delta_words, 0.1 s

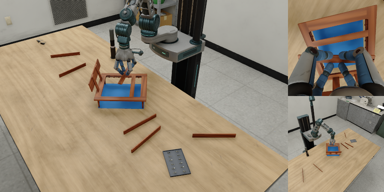R -110 823 1317, 0 100 0, -85 0 -52, 27, tips 0 -24 154, 24 0 154, 0 22 155, -22 0 154. Base. Camera 1746, 0 61 79, 100 0 0

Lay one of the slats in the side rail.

R right 41 down 24 near 14 ccw 7 close 15t500502500i493500497m500494497r505500497
